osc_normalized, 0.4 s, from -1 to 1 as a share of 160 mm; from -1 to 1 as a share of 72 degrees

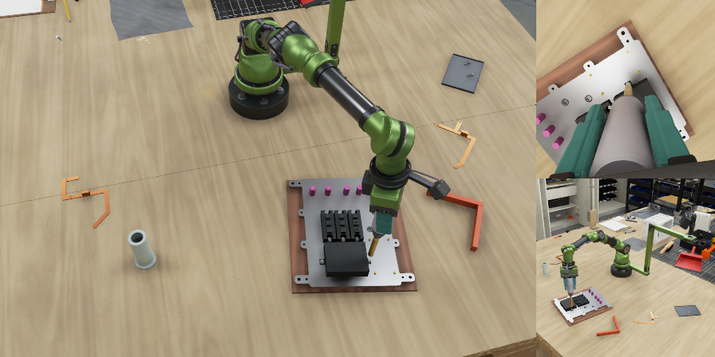R 578 116 199, 8 12 -99, 83 -56 0, 38. Camera 1047 -240 1033, -59 15 -79, 24 97 0

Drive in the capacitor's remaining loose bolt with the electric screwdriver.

[0.004, 0.013, -0.032, 0.000, 0.000, 0.000, 0.41]
